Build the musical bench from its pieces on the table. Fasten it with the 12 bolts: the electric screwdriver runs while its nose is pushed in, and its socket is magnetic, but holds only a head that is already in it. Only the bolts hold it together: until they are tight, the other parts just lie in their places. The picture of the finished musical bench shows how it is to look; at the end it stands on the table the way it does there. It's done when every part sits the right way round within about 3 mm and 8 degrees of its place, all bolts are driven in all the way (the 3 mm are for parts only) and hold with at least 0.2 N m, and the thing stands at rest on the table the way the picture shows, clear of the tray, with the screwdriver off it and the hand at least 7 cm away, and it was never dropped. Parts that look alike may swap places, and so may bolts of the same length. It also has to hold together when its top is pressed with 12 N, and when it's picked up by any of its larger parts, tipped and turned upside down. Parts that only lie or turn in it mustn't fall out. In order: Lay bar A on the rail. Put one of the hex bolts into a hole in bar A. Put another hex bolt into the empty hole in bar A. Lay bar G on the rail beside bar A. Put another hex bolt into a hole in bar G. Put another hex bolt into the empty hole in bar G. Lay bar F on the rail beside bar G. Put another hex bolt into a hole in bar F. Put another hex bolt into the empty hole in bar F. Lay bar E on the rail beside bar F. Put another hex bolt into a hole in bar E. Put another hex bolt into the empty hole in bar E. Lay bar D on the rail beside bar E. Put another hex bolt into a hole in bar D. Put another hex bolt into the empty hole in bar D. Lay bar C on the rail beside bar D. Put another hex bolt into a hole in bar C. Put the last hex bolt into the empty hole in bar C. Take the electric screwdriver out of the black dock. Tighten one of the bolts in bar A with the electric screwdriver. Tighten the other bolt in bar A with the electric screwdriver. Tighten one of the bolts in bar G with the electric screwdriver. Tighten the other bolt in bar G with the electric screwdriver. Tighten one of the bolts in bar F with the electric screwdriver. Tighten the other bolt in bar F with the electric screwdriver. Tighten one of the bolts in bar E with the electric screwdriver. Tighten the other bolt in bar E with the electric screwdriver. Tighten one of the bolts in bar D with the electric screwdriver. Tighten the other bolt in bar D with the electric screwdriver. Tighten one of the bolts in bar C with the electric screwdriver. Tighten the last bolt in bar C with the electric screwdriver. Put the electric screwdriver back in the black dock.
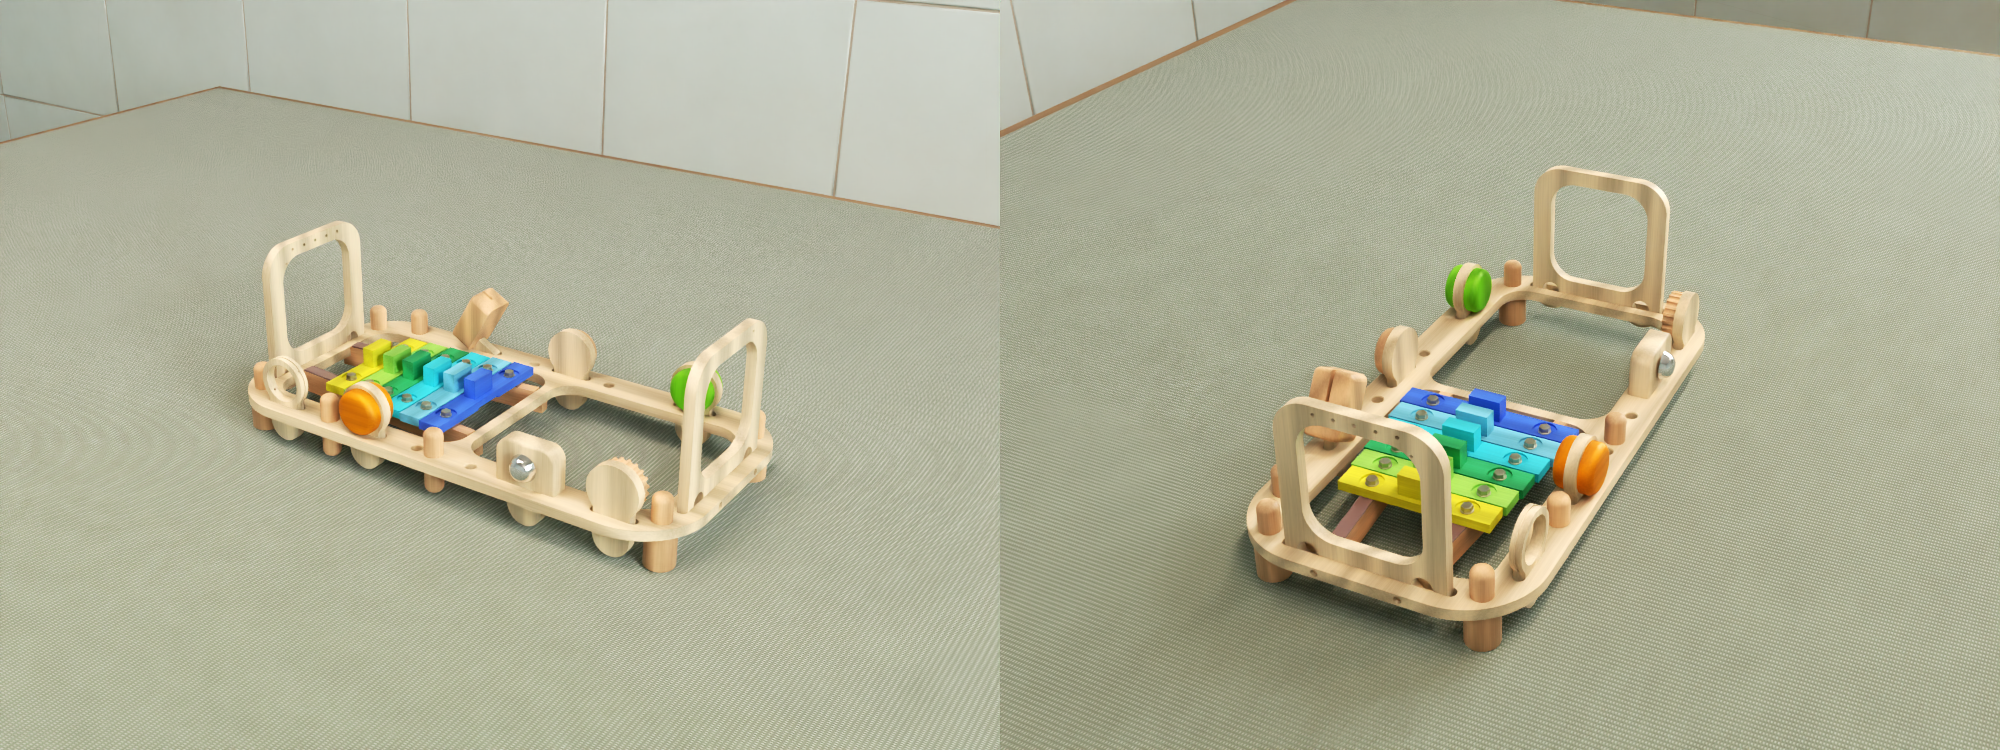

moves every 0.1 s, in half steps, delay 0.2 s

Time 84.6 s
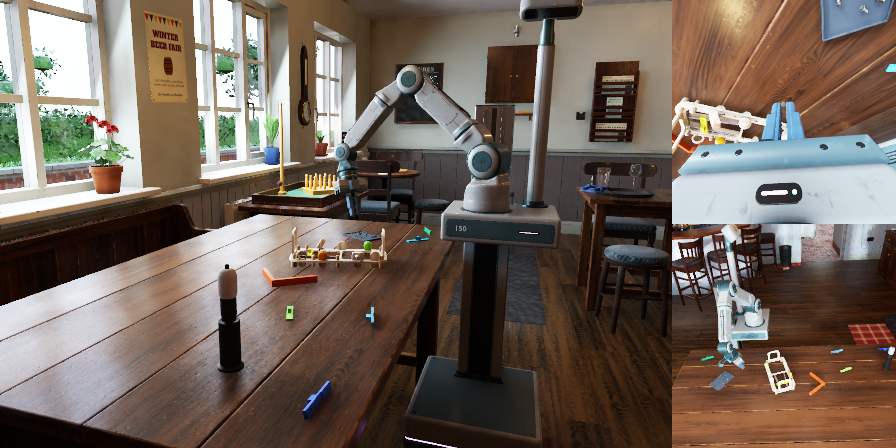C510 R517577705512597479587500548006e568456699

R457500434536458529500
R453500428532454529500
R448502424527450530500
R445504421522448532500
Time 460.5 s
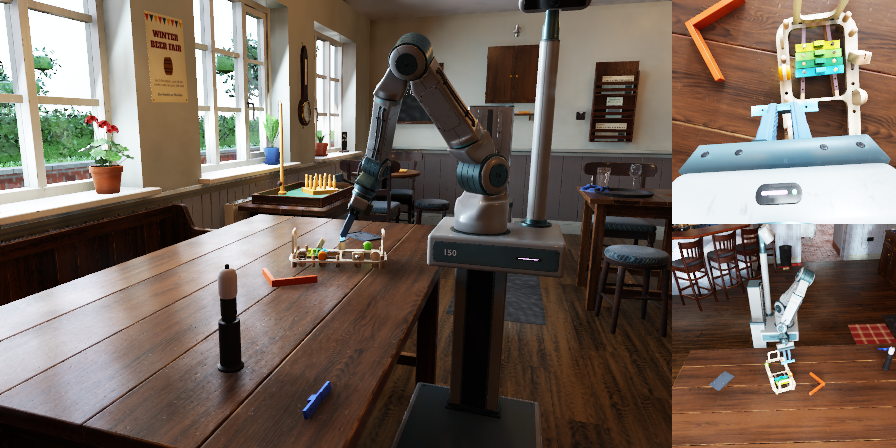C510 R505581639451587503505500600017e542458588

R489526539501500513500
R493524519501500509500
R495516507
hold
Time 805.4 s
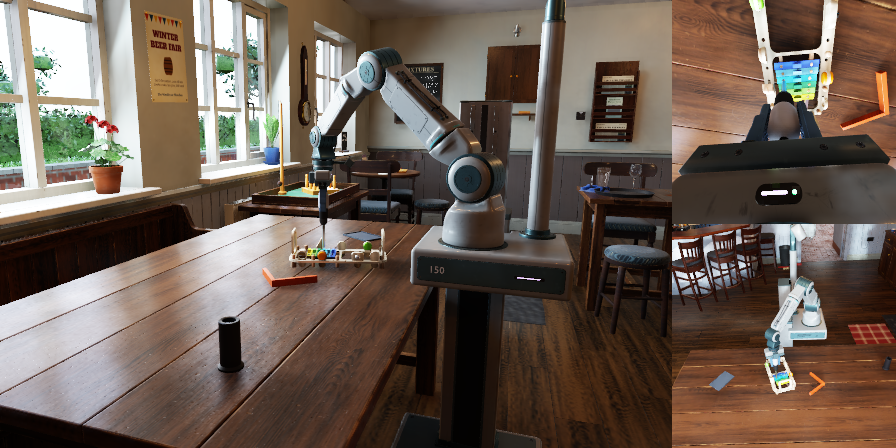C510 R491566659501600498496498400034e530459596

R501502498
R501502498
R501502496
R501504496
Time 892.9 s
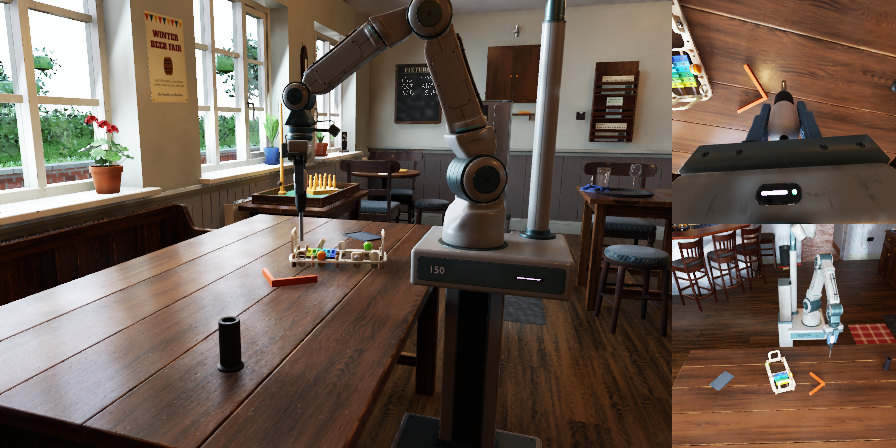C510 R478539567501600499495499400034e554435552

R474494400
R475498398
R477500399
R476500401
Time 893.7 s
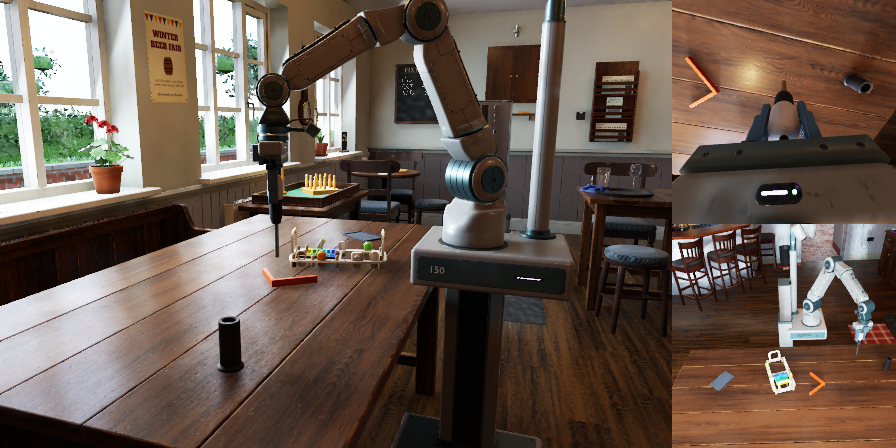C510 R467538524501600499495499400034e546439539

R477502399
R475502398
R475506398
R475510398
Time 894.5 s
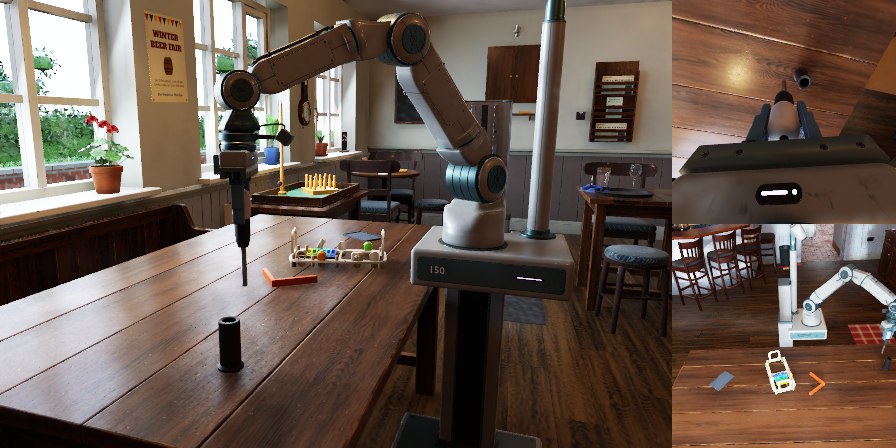C510 R456542478501600499495499400034e532456516

R490520470
R494516487
R497508497
hold
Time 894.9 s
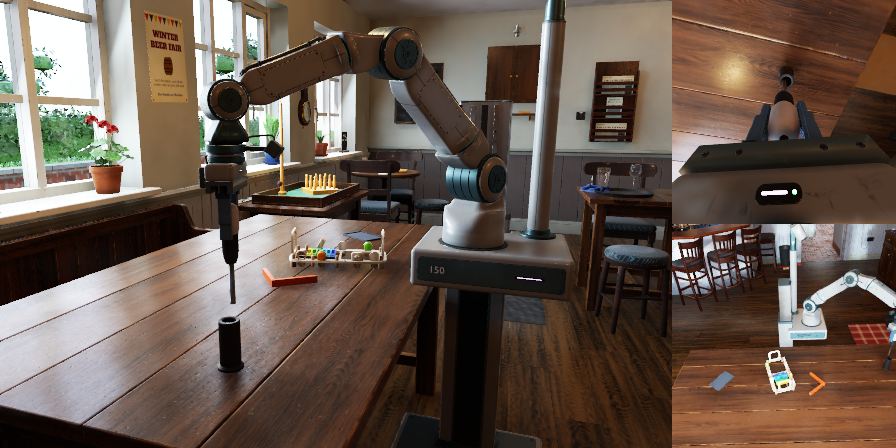C510 R453546471501600499495499400034e529461512

hold
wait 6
R498500499
R496504499
R496516499
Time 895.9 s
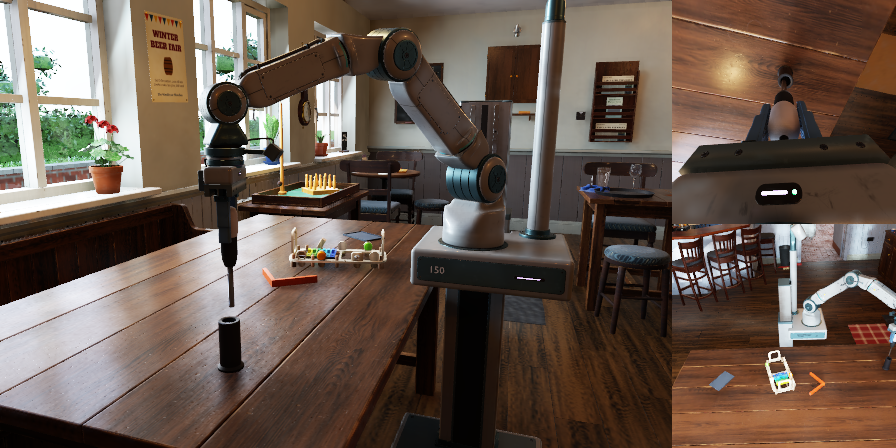C510 R453547471501600499495499400034e528461511

R496526499
R497538501
R499548502
R501554503
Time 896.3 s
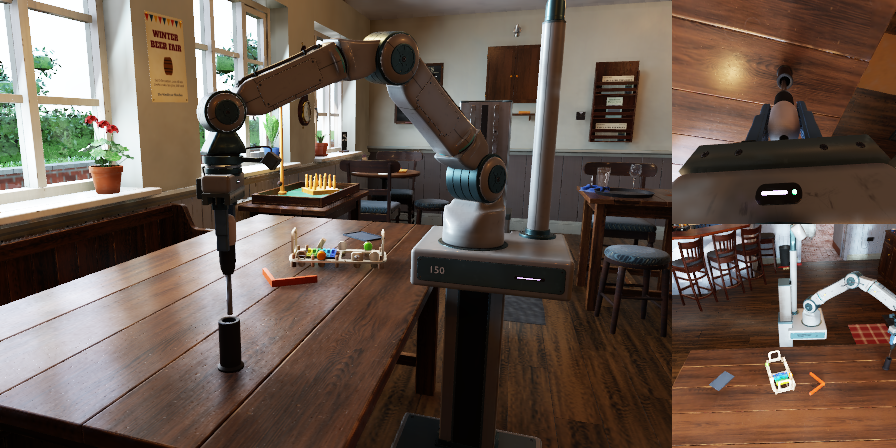C510 R452551470501600499495499400034e527463511

R500554500
R499548497
R500542500
R500534500
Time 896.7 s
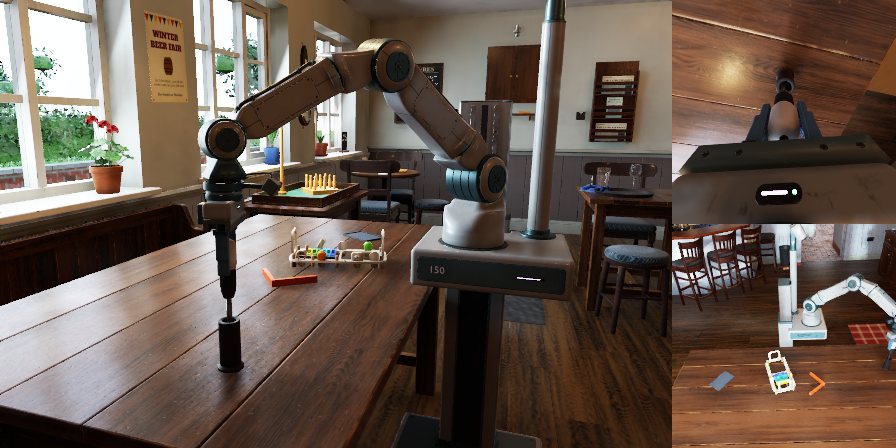C510 R452563471501600499495499400034e524467509

R502526501
R500518500
R502512501
R500508500
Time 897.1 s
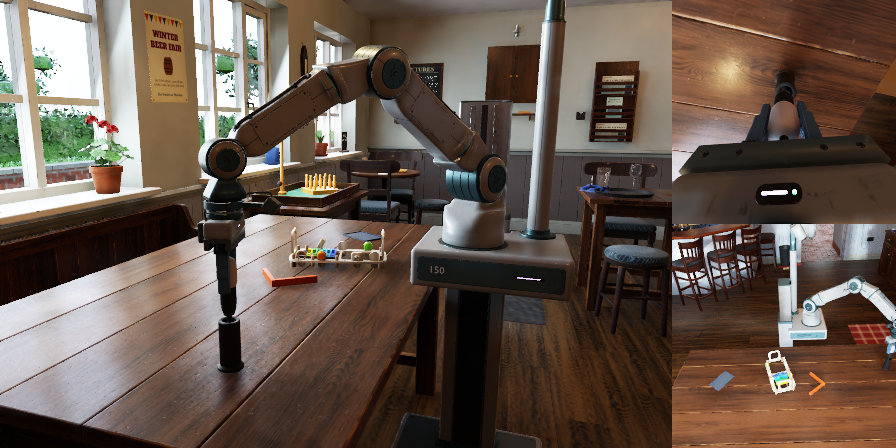C510 R452570470501600499495499400034e522470507

R501506498
R501504498
hold
hold
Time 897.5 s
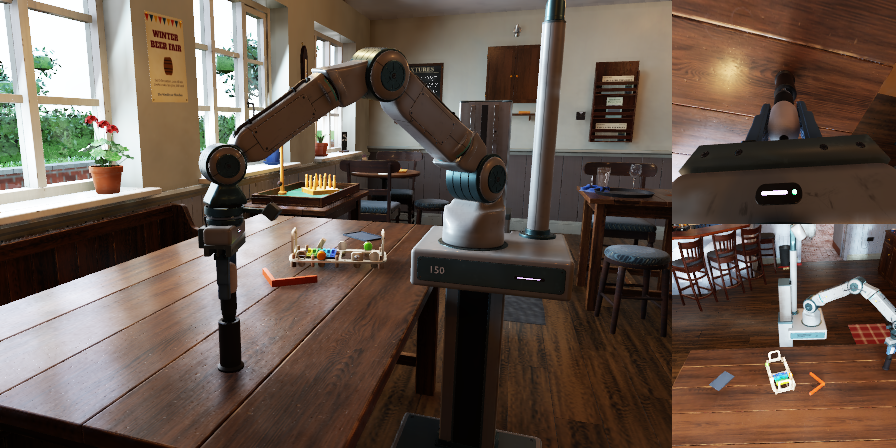C510 R452572470501600499495499400034e522471507

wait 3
R500502500
R500506500
R500508500
R499506502
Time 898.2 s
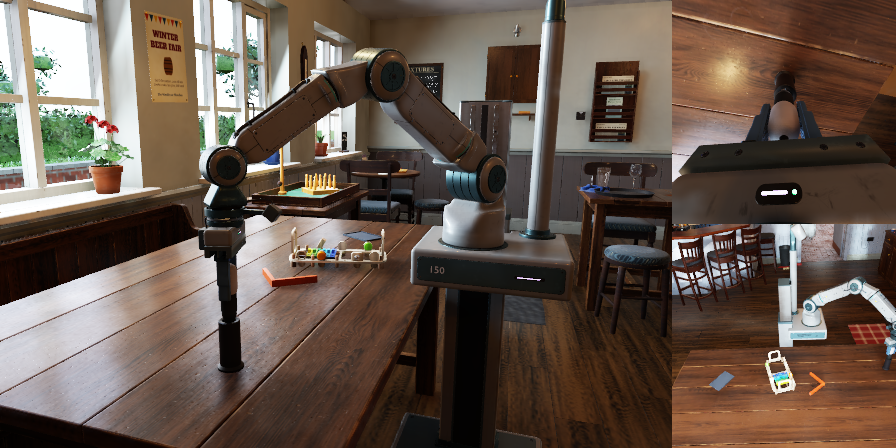C510 R452573470501600499495499400034e521471507

hold
R501504503502500501526
hold
hold
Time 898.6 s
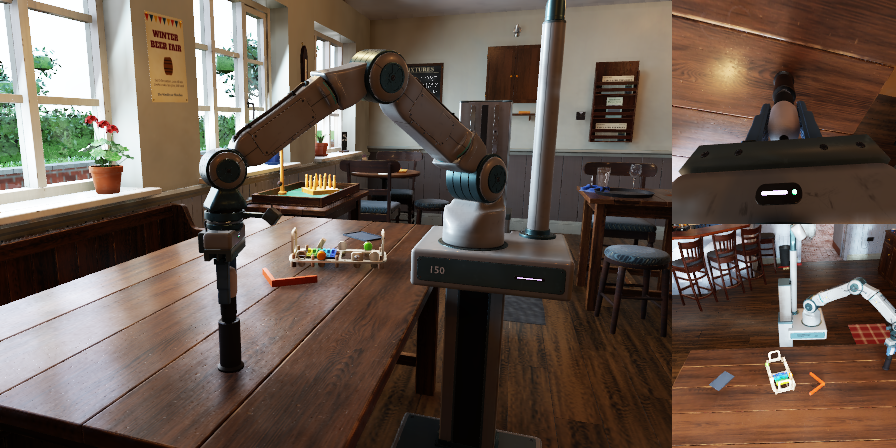C510 R452574470501600498496498400034e521472507

hold
R500498500
R500490500
R500474500
R500452500
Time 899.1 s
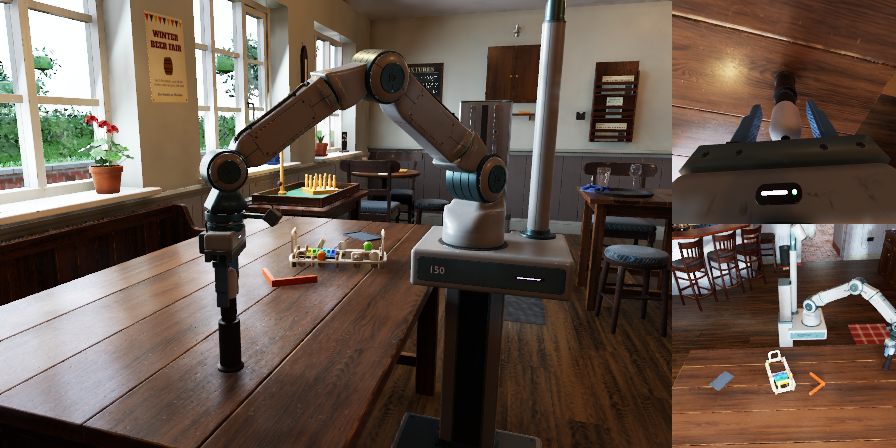C510 R452574470501600499495499400060e521472506

R500434500
R500420500
R500420500
R500430500
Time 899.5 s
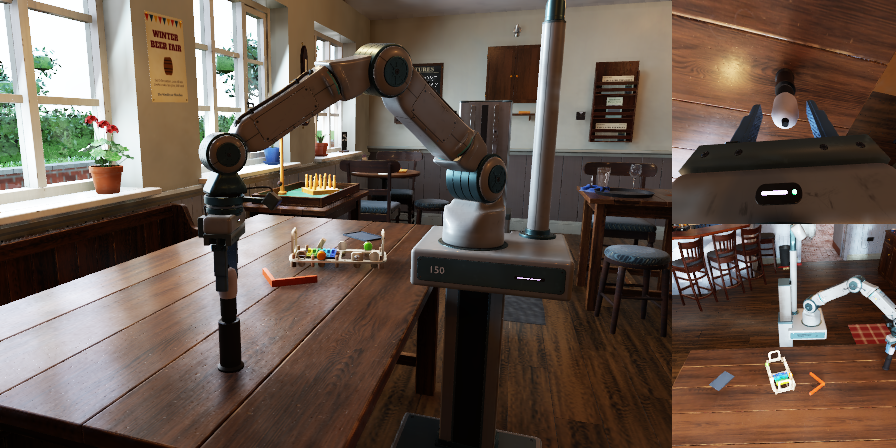C510 R452565470500600499495499400060e524468508

R500444500
R500460500
R500474500
hold
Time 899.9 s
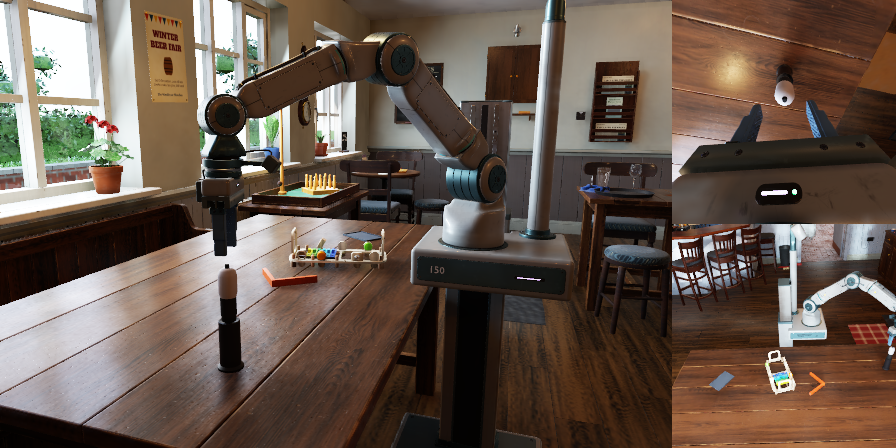C510 R452549470500600499496499400060e527463510

hold
hold
hold
hold
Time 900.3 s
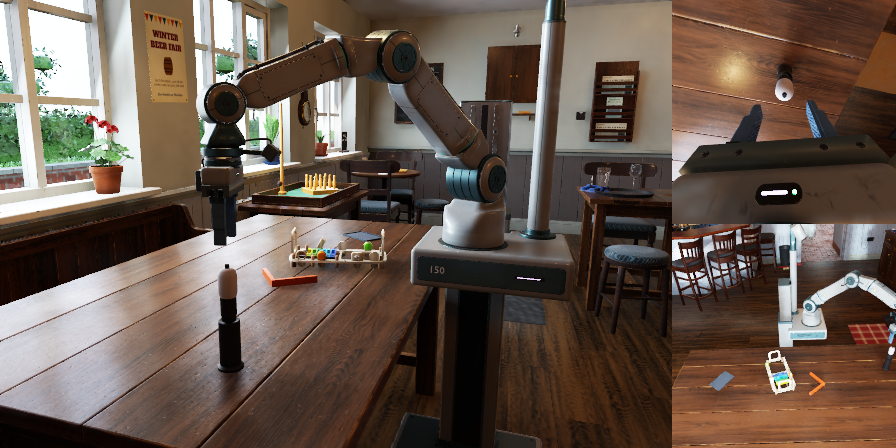C510 R452547470501600499496499400060e527462511

hold
hold
hold
hold
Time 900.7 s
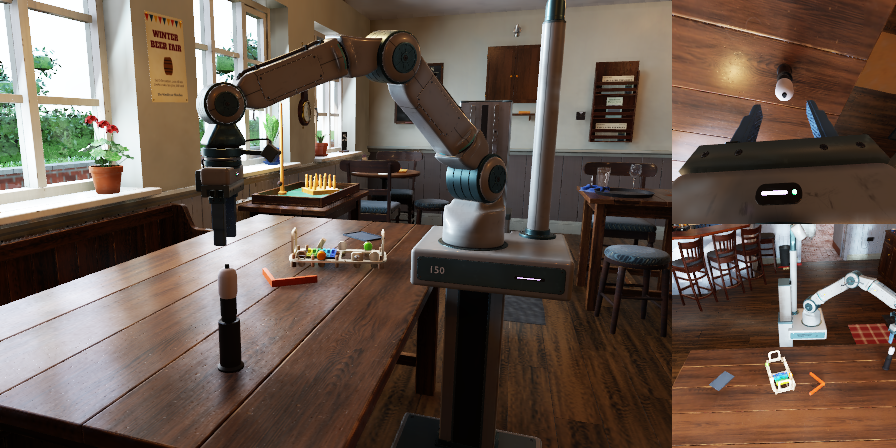C510 R452547470501600499496499400060e527462511

hold
hold
hold
hold
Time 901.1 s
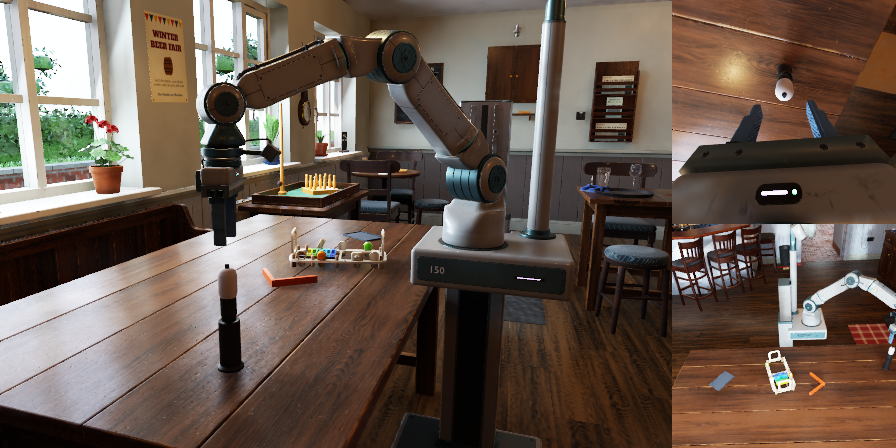C510 R452547470501600499496499400060e527462511

done
